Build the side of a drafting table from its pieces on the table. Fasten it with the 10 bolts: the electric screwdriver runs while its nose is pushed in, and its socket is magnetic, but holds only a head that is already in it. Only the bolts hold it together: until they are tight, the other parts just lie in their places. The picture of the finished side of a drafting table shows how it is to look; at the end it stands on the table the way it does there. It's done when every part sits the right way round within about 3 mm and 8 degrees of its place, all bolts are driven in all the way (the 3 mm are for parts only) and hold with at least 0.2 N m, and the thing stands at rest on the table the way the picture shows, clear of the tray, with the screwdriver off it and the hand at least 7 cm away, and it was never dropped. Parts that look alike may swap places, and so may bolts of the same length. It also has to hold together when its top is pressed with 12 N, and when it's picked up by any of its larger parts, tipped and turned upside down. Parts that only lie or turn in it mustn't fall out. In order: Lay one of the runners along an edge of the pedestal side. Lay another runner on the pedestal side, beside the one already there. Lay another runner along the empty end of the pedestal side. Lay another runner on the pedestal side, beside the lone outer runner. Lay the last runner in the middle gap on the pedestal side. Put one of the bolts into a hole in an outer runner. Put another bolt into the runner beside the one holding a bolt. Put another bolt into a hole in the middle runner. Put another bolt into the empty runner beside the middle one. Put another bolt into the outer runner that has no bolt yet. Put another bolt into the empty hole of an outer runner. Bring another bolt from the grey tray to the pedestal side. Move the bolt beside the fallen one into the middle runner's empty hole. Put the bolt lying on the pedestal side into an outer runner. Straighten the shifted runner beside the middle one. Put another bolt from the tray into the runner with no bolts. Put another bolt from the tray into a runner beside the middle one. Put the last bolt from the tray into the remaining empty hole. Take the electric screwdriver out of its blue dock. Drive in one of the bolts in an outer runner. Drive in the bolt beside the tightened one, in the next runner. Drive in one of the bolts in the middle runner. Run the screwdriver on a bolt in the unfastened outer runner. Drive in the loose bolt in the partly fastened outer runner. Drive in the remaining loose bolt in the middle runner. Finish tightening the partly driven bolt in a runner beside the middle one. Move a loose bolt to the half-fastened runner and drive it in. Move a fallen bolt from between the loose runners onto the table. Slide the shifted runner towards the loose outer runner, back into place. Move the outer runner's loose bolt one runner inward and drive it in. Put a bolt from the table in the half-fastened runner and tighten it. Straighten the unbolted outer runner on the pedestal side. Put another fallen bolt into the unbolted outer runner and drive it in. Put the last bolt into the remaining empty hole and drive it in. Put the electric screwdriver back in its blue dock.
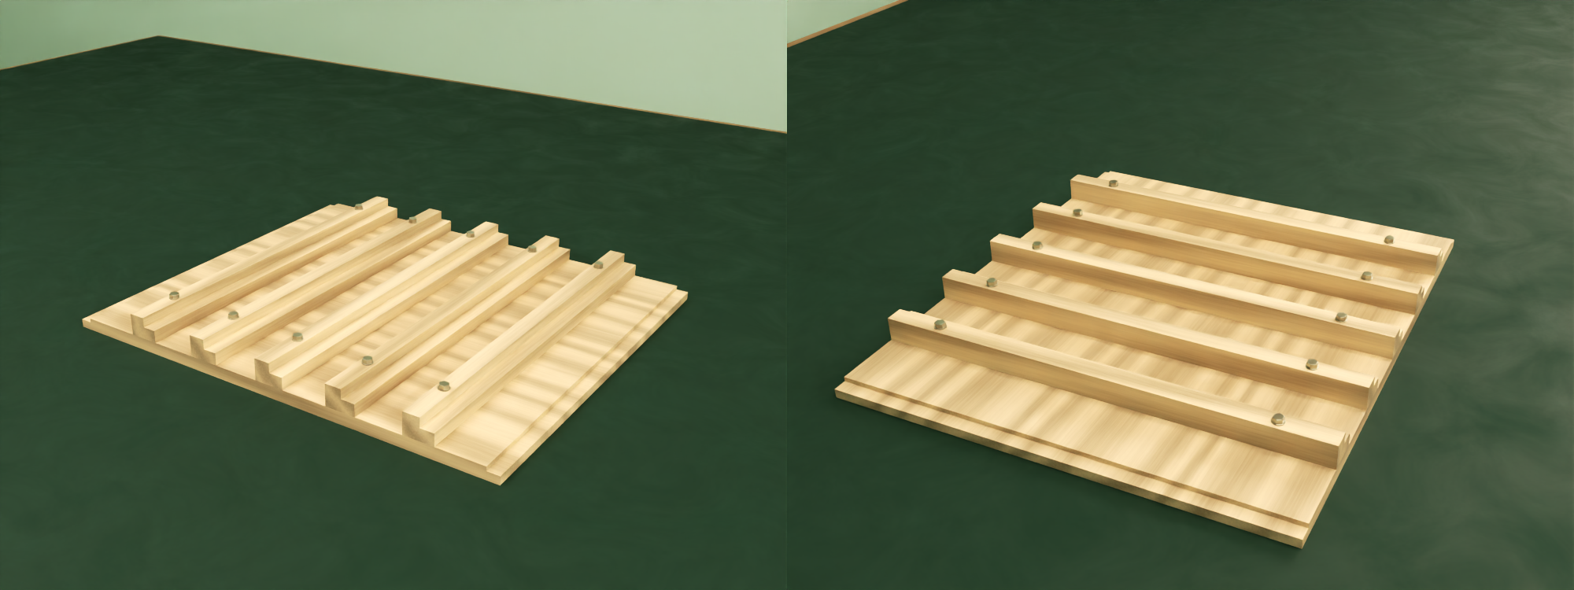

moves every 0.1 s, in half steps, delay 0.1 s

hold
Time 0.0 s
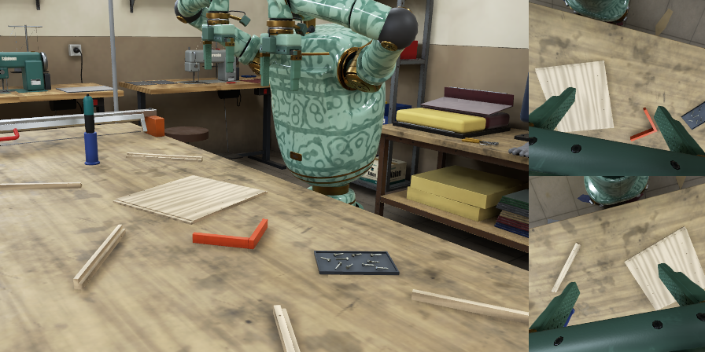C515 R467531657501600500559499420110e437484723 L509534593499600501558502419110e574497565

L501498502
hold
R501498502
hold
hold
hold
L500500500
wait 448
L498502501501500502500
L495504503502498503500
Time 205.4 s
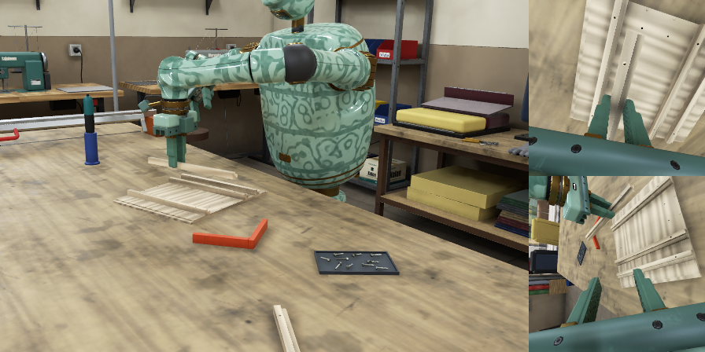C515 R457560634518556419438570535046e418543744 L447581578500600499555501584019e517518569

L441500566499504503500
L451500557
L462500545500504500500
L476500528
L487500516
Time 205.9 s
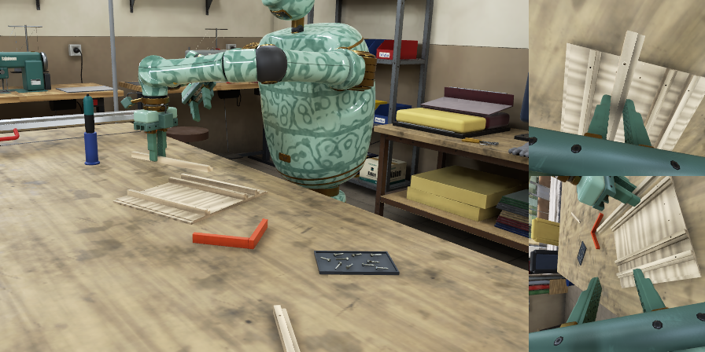C515 R457560634518556419438570535046e418543744 L433581594500600499557501582019e503519583

L494498506
hold
hold
hold
hold
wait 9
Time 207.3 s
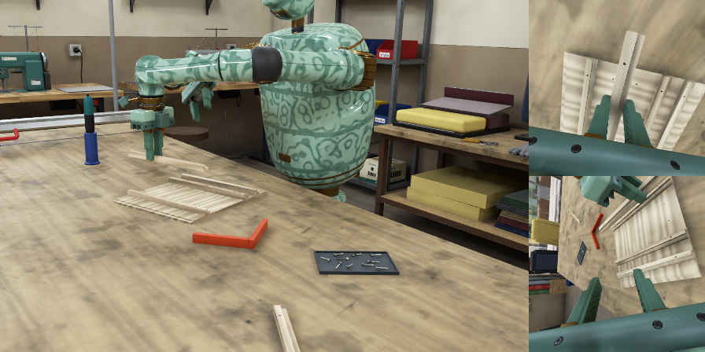C515 R457560634519556419438570535046e418543744 L431582596500600499558501582019e501520586

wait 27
L504502499
L508510494
L517524489
L525540480
L534550475
L535552474
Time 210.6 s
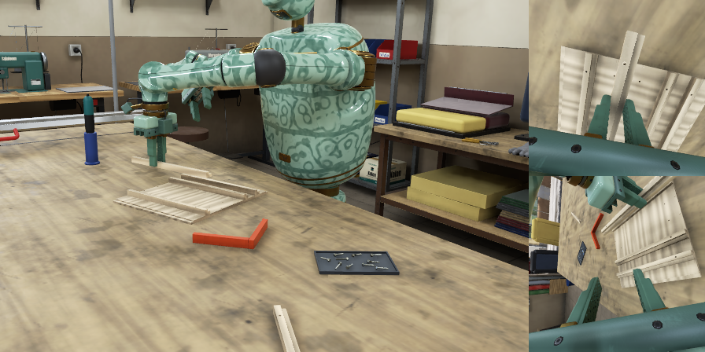C515 R457560634519556419438570535046e418543744 L434587593500600498558501582019e503522582

L532548476500498500500
L524542482
L515534490
L508526497
L503518501
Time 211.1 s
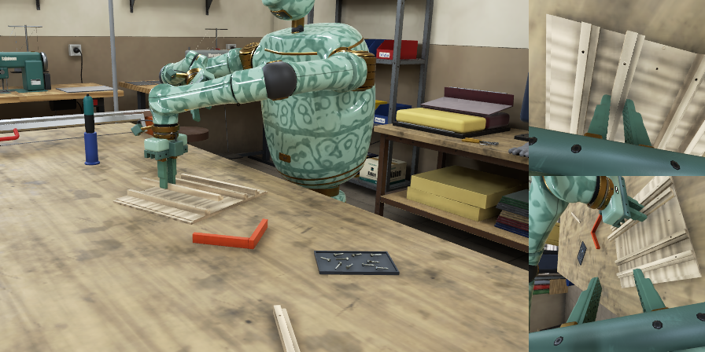C515 R457560634519556419438570535046e418543744 L441599588500600499557501582019e509528576

L500512500
L500506500
hold
hold
hold
hold
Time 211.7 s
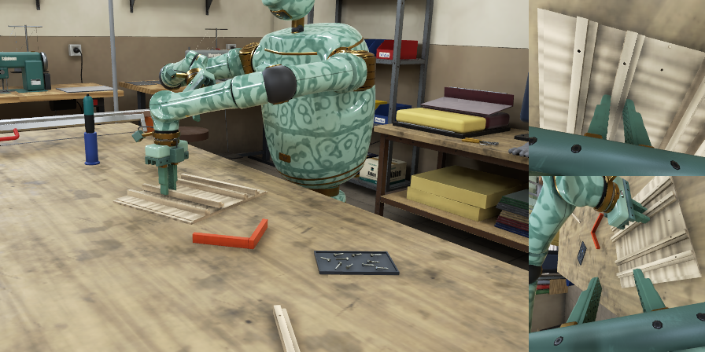C515 R457560634519556419438570535046e418543744 L441602588500600499557501582019e509530576

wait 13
L501500502
L501502502500502500500
hold
L500502500
L500504500
hold
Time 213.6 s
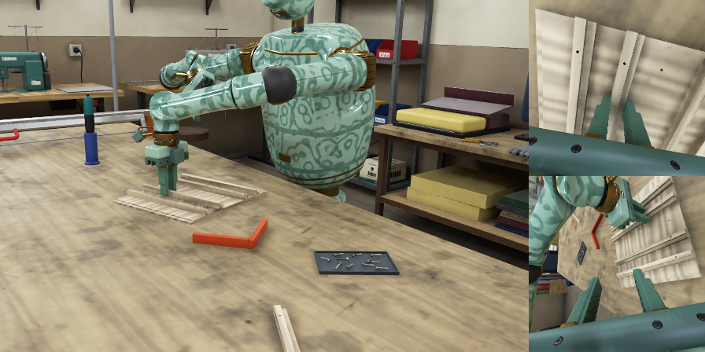C515 R457560634519556419438570535046e418543744 L441603588500600499558501582019e509531576

L501504502
L501504502
L503506501
L503506501
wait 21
L503506501500502500514
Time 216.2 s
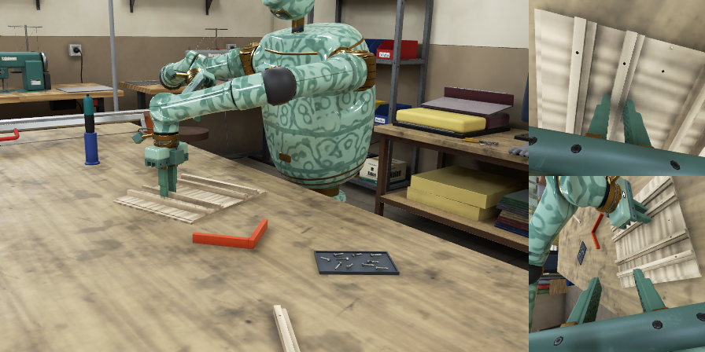C515 R457560634519556419438570535046e418543744 L441604588500600499558501582019e509531576

L503504501500502500509
L500502500500500500500
hold
L501496502500500500503
L501494502
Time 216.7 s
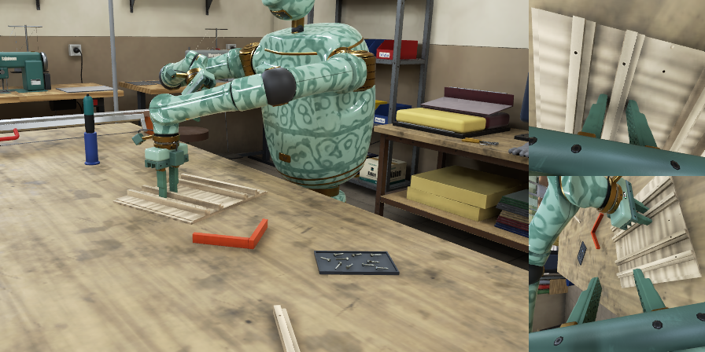C515 R457560634519556419438570535046e418543744 L441604588500600499558501582028e508532576

L500484500
L500468500
L500450500
L500432500
L501428502500500500503
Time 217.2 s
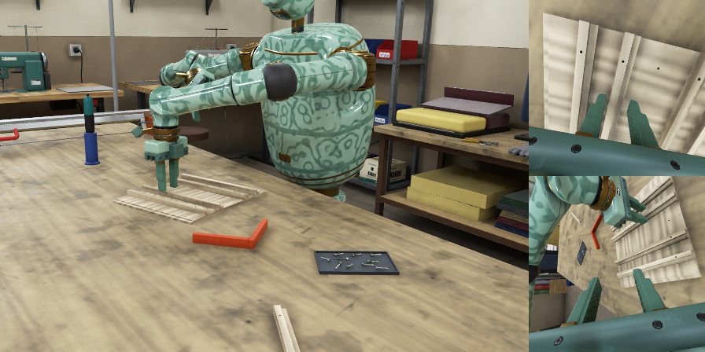C515 R457560634519556419438570535046e418543744 L441598588500600499558501581031e509528576

L501440502
L501460502
hold
hold
hold
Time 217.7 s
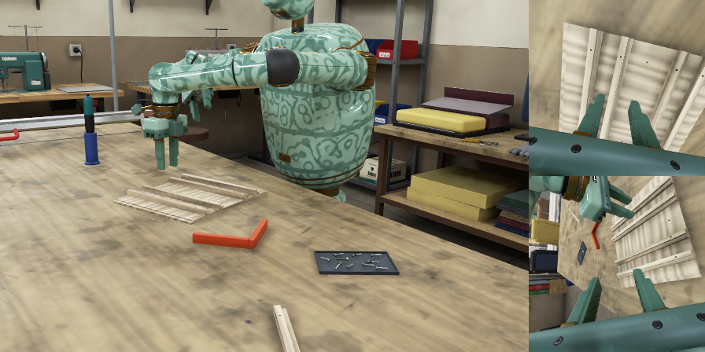C515 R457560634519556419438570535046e418543744 L441585588499600499558501581034e510520575

hold
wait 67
B501507505
B501520516
B502535528
B502547537
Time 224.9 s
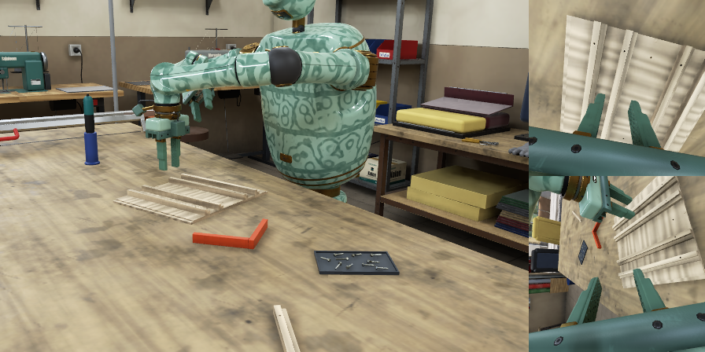C515 R459560630520556420438571533046e419543738 L444585584500600498557501582034e514520571

B502552541
B502551540
L501496502 B503542533
B502529523
B501514512
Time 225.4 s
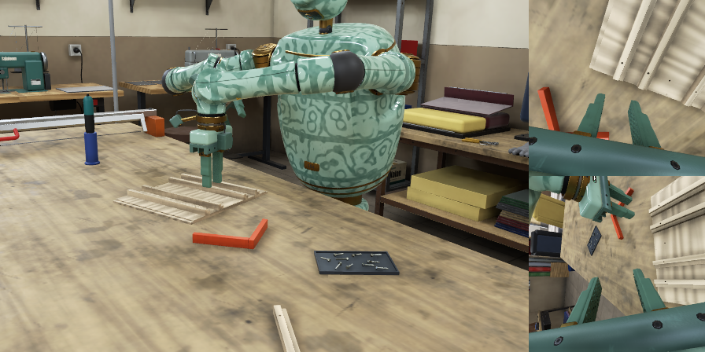C515 R485560597531557423433570525046e429543700 L476585549500600499545501589034e545520547

B503513510
B506524519
B509539531
B511548539
B512550541
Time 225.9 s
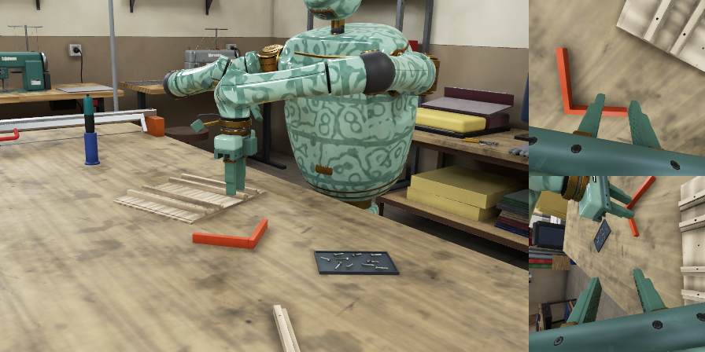C515 R497560581536556426432571520046e435543680 L491585533500600498538501592034e562520535

B511546538
B509538531
B505524519
B503511509
B505510509
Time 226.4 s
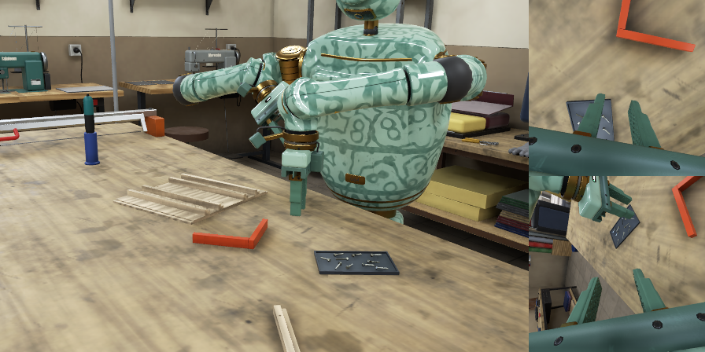C515 R521560554545557431430570512046e447543645 L522586505500600499527501596034e590520518

B509520517
B513530526
B516538532
B517540535
B517540535
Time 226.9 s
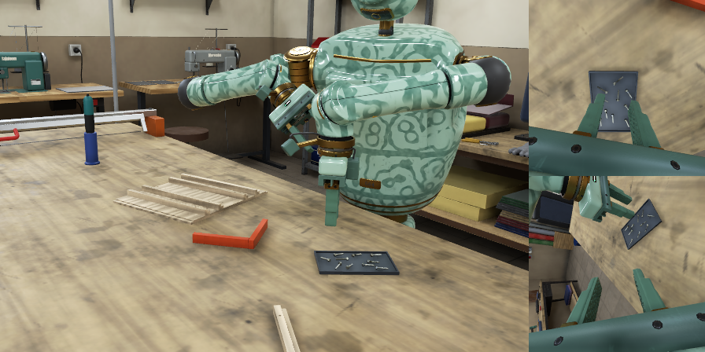C515 R535560539550556434429570507046e454543624 L539585490500600499520501598034e607520507

B516536531
B513530525
B509520517
B504509508
B503505505
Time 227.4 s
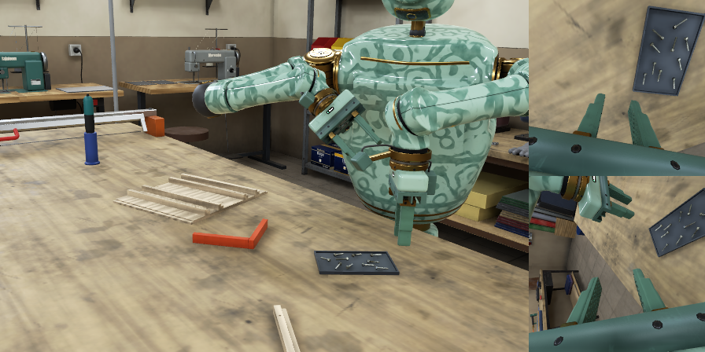C515 R556560519556557440429570500046e467543595 L565585471500600499510501600034e631520494

B506509509
B511516515
B514522520
B516525524
B518528526
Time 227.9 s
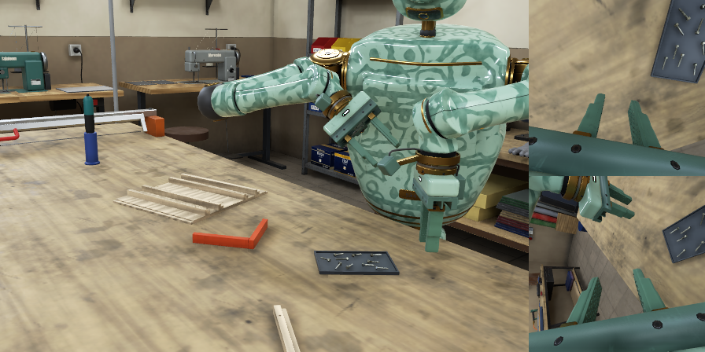C515 R565560510559556442429570497046e473543583 L576585463500600499505501600034e641520489

B519529528
B519529528
B518527525
B516524521
B512518517
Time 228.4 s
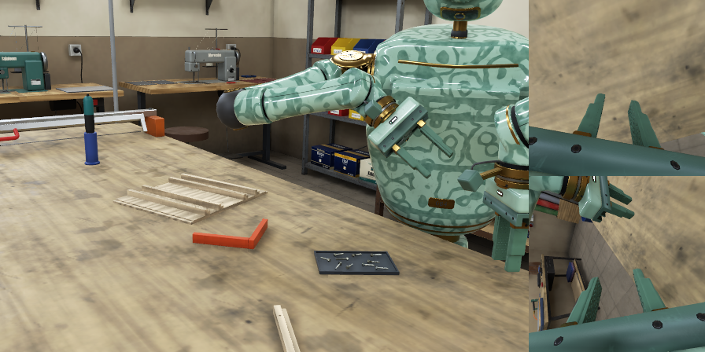C515 R585560492564556448430570490046e487543555 L601585446500600499496501600034e663520478

B508512512
B504506506
B503504503
B505505505
B508508510
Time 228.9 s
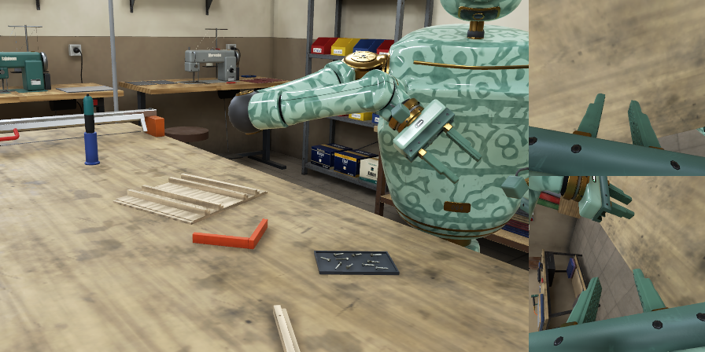C515 R594560486566556450430570487046e494543545 L611585440501600499492501600034e672520475

B512512514
B515516517
B517518519
B519520522
B520521523
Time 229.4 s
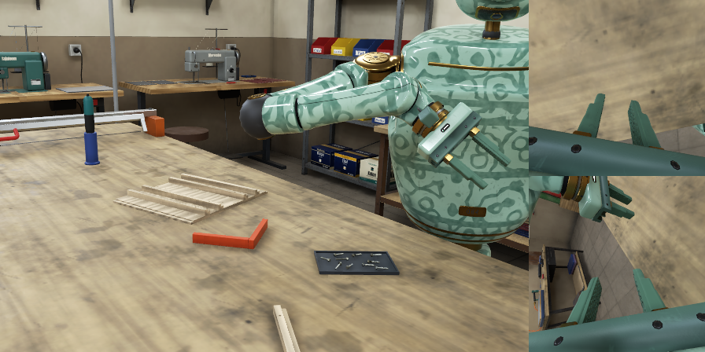C515 R605560476569556454431570483046e501543530 L625585431501600499487501599034e684520469

B520521523
B520521522
B518519521
B516517519
B514514516
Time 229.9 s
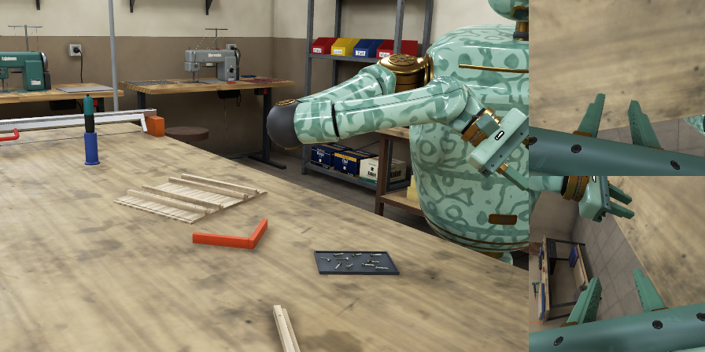C515 R623560462572556460433570478046e515543508 L646585419501600499479501598034e702520462

B511511512
B507507508
hold
hold
hold
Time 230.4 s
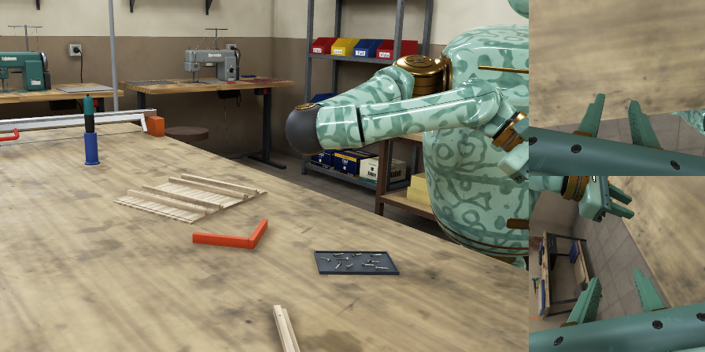C515 R632560456574556463433570475046e522543497 L657585414501600499475501597034e711520459

hold
hold
hold
hold
hold
